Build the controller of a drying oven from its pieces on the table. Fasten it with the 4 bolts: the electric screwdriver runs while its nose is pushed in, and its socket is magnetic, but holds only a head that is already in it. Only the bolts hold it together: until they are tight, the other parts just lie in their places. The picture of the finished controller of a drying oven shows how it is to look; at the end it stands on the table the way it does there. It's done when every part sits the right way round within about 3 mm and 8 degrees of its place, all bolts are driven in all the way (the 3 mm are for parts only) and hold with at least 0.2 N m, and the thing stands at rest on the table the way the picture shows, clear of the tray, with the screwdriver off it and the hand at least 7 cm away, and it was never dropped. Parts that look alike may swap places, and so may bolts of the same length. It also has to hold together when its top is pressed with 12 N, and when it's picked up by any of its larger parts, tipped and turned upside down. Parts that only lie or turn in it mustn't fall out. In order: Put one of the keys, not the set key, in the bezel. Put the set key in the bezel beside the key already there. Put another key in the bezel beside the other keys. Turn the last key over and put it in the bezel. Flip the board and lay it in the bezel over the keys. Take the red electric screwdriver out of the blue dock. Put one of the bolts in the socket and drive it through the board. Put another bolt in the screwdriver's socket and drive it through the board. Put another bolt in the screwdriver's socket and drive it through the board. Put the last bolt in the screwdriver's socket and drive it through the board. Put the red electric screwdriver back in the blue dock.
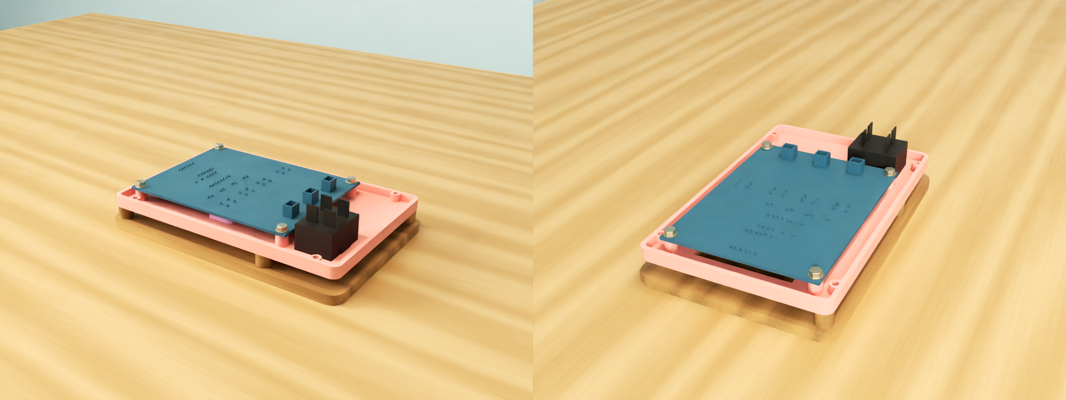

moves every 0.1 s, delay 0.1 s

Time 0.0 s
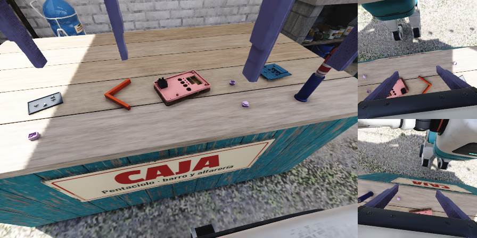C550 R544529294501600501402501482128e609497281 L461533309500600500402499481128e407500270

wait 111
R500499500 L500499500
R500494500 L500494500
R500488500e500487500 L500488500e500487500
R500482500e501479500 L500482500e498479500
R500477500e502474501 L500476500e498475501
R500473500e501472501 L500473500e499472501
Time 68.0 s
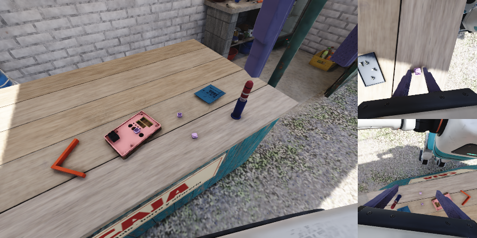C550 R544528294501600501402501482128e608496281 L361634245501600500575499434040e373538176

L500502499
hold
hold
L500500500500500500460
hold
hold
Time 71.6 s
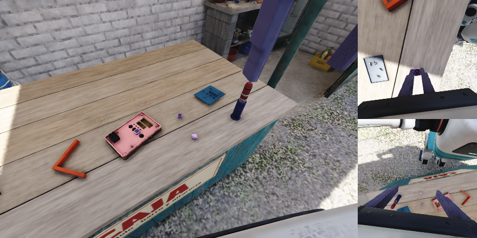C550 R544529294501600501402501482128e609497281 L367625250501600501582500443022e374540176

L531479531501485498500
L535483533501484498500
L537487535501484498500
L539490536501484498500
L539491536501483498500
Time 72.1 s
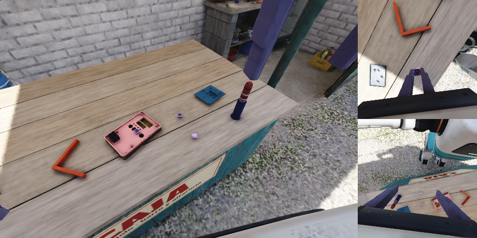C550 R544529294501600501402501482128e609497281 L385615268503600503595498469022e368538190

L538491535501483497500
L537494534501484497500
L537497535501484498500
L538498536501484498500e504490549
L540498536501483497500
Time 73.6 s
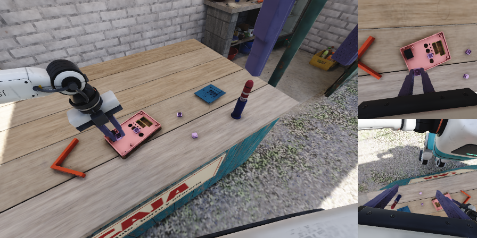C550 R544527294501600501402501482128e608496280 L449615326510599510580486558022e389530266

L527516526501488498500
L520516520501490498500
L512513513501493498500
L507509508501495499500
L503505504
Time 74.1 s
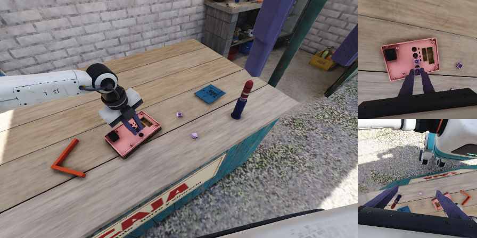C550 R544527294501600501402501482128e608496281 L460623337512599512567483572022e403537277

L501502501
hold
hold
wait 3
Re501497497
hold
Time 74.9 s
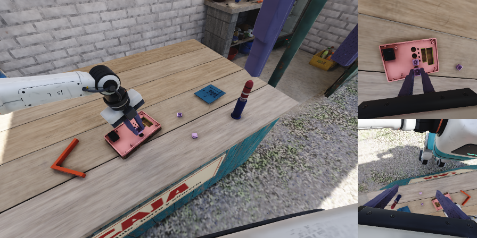C550 R544527294501600501402501482128e608496281 L461624337511599513566483573022e404537277

hold
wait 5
L500501500
L500505500
L501509500
L501511500
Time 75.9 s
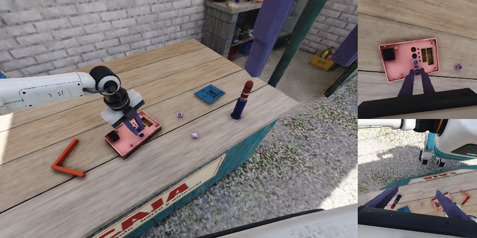C550 R544527294501600501402501482128e609495280 L461625337511599513566483573022e404538277

L500511500
L500508500
L500505500
L500504500
L500503500
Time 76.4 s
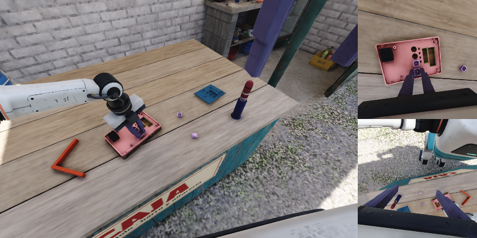C550 R544527294501600501402501482128e609495280 L461629337511599513566483573022e405540278

L500502500
L500501499
L499501499
L499501499499500500500
L499501499497500502500
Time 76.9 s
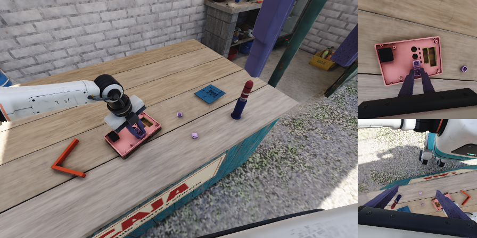C550 R544527294501600501402501482128e609495280 L461630337512598513566482573022e405541278

L499501499495500504500
L500501500495500505500
L500501500495500505500
L500501501496500504500
L501500501497500503500
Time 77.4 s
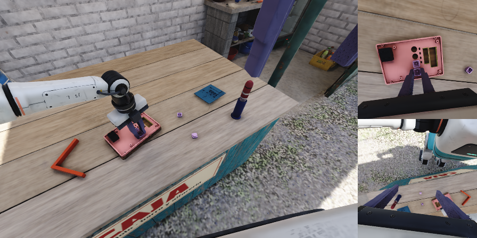C550 R544527294501600501402501482128e609495280 L461631337505600505567493574022e411541281

L501500501498500502500
L500501501498500502500
hold
L500501501500500501500
hold
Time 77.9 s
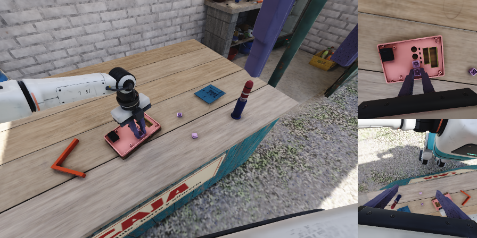C550 R544527294501600501402501482128e608495280 L461631338501600500567499574022e416541283

hold
L500501501500500500500
hold
L500501501500500500514
L500501501500500500512
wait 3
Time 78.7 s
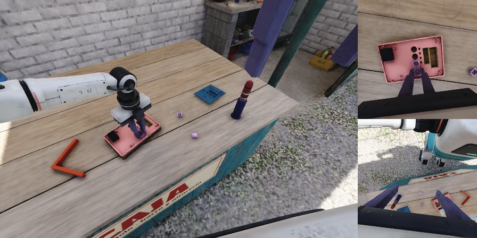C550 R544527294501600501402501482128e609495280 L461631338500600500567500574022e416541283

hold
hold
hold
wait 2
L500498499
L500494499
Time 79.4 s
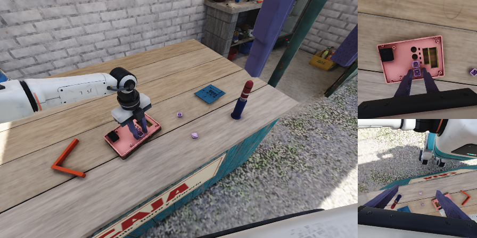C550 R544527294501600501402501482128e609495280 L461631338500600500567500574034e416542283

L500488499
L500480499
L500475498
L500479499
L501486500
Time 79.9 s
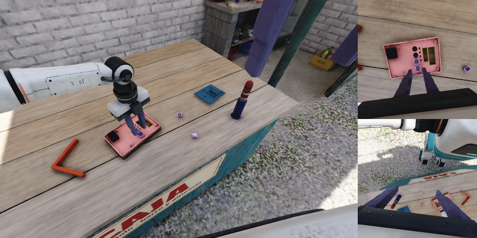C550 R544527294501600501402501482128e609495280 L461622337500600500567500574034e414537282

L500493501
hold
hold
hold
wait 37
L500498500
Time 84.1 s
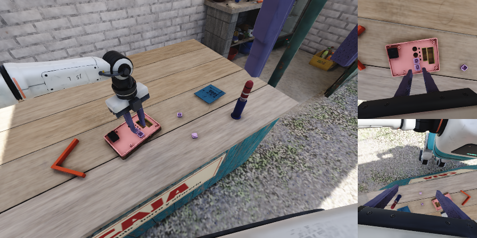C550 R544527294501600501402501482128e609495280 L461619337500600500567500574034e414535282

L500494500
L500490500
L500487500
L500486500
L500485500
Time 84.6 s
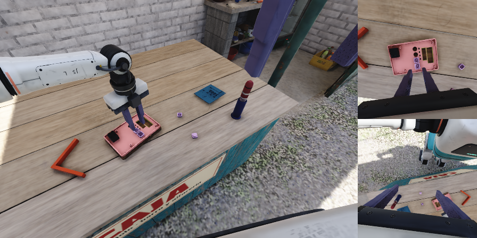C550 R544527294501600501402501482128e609495280 L461614337500600500567500574034e414533282

L500486501
L500490501
L501495500
L500498500
L500499500
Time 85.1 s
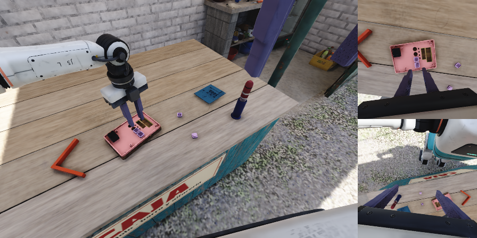C550 R544527294501600501402501482128e609495280 L462609337500600500567500574034e413530282

hold
hold
B500500498
R502500499500501500500 L503500501 B500500492
R505500498500502500500 L508500502500502500500 B500500484
R509500496500503500500e507500492 L513500504500503500500 B500500475
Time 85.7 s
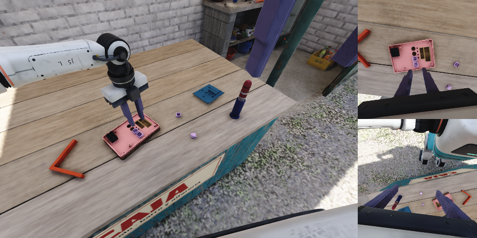C550 R544527294501600501401502483128e609496280 L463609338500600500567500574034e414530281

R511500495500503500500 L516500505500503500500 B500500467
R511500494500503500500e510500489 L517500504500503500500 B500500459
R510500495500503500500 L516500504500504500500 B500500452
R510500495500504500500e509500489 L515500504500504500500 B500500446
R509500495500503500500 L515500504501503500500 B500500440
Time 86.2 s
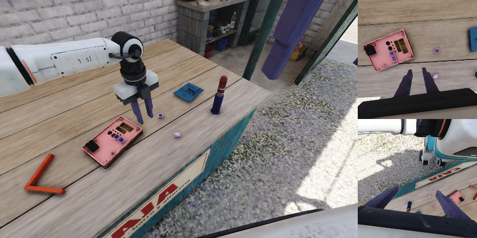C550 R550527291501600501401502489128e612496277 L471609340500600499572500569034e420531283

R508500495500503500500e507499490 L514500503501503500500 B500500434
R508500495500503500500 L513500503500503500500 B500500429
R507500496500502500500e506500492 L511500503500502500500 B500500425
R506500497500502500500 L509500502501502500500 B500500422
R505499497 L508500501 B500500420
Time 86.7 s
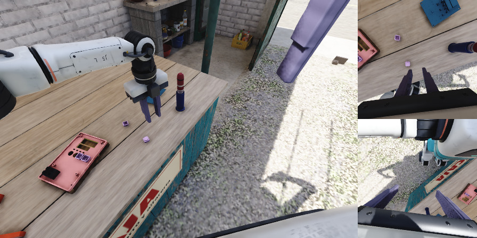C550 R554528289501600501400501494128e615496273 L478609342500600499576500566034e426532284

R504499497500501500500e502499495 L506500501500501500500 B500500419
R502500498500501500500 L504500501500501500500 B500500419
B500500420
B500500421
R499500501 L498499500 B500500423
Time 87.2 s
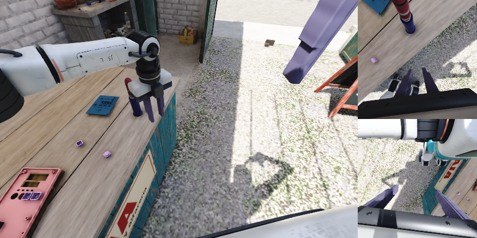C550 R555527288501600501400501496128e617496271 L480609342500600499577500564034e429532285

R498500501 L496499500501499500500 B500500426
R496500502500499500500 L494500500 B500500431
R495499503500498500500 L492500499500498500500 B500500436
R494500503500498499500e495500508 L490500498 B500500441
R494500503500497499500 L489500498500498500500 B500500447
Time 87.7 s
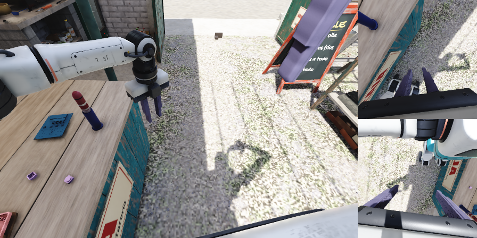C550 R554527289501600502400501494128e616495271 L477609342500600500575500566034e427532285

R493500504500497500500 L488500497500497500500 B500500454
R492500505500497500500e493501510 L487500497500497500500 B500500462
R490500506500497500500 L486500496500497500500 B500500470
R489500506500497500500e491500512 L484500496500496500500 B500500478
R489500505500496500500 L483500495500496499500 B500500486
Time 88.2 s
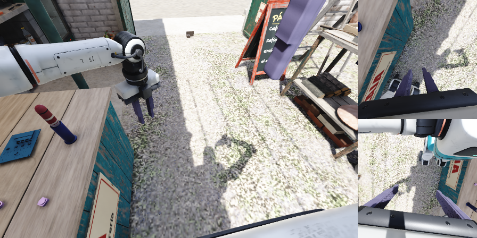C550 R549527291501600502401501488128e613495275 L470609340500600500572500570034e422531284

R490500505500496500500 L483500495500497499500
R490500505500497500500e491500509 L484501495500497500500 B505500499
R491500504500498500500 L487500496500497500500 B515500500
R495501504500498500500 L493501499499498500500 B526500500
R498501504 L497502501 B536500500
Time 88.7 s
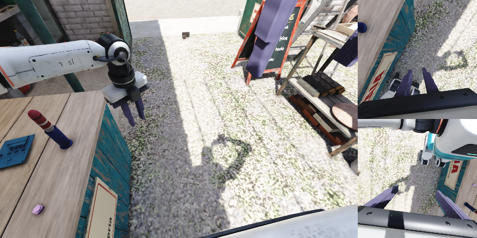C550 R544527294501600502402502483128e609495278 L462608338500600501567499574034e414530281

B545500499
B552500499
B558500499
B563500499
L501500500 B566500499
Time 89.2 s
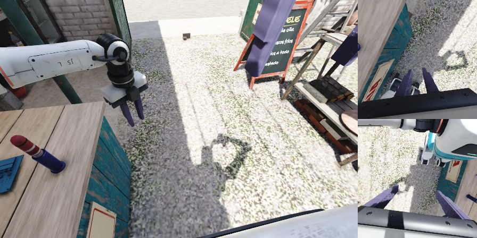C550 R544527294501600502402501482128e609495276 L462609338500600500567500574034e414530279

B567500499
B566500499
R501500499 B563499499
B558499499
B553500499
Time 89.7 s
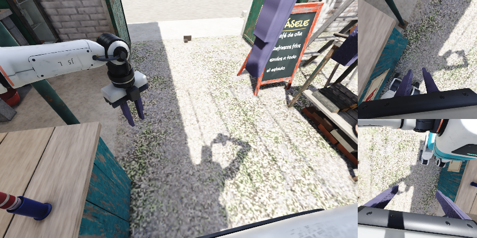C550 R544527294501600502402501482128e610495276 L462609337500600500567500574034e414530279

R499500499 B546500499
L499500500 B538500499
B528500499
L500499499 B518500500
L499499498 B508500500
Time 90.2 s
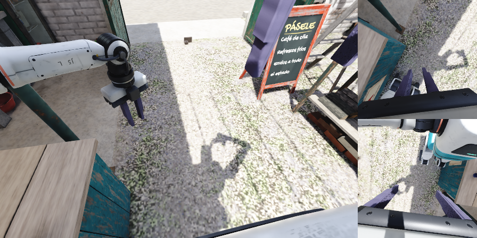C550 R544528294501600501402501482128e609495278 L462609337500600500567500574034e414530281

R499499499 L498499498 B501500503
R497499500500499500500 L496499498501499500500 B499500509
R494500502500498500500 L492499497500498500500 B500500516
R492500504500498500500 L488500497500497500500 B500500522
R491500504500497500500 L487501496500497500500 B500500529
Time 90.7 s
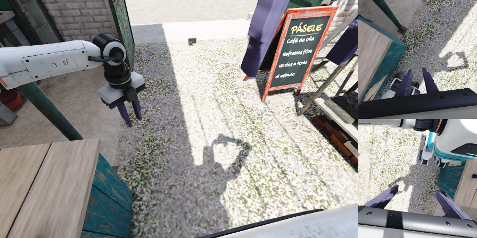C550 R542527295501600501402501480128e608495279 L459609337500600500566500576034e412530282

R491500503500497500500 L487500495500497500500 B501500535
R491500503500497500500 L488500495500497500500 B501500541
R491500504500497500500 L488500496500497500500 B500500547
R492500503500497500500 L488500495500498500500 B500500553
R492500502 L488500495500498500500 B500500558
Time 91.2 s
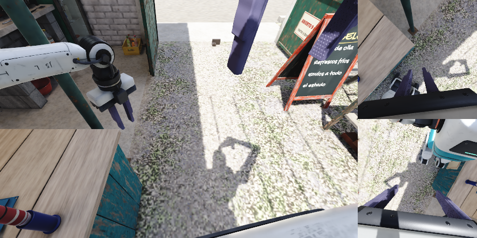C550 R537527297501600501403501475128e605493280 L452609334500600501561500579034e407530280

R492500503500498500500 L489500496499497500500 B500500562
R493500502500498500500 L491500496 B500500566
R494500501501498500500 L492500495500498500500 B500500571
R494500502501498500500 L491500495500498500500 B500500574
R494500502500498500500 L492500496500498500500e495496496 B500500577
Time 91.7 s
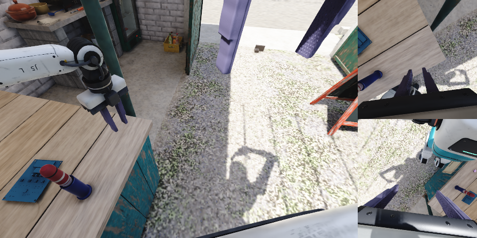C550 R534527298501600502404502471128e602493282 L447609332500600500558500582034e403529278

R495500501 L494500497 B500500579
R496500501500499500500 L495499497500499500500 B500500581
R497499501 L495499498 B500500583
R498500500500499500500 L496500498500499500500 B500500584
R498500500 B500500584
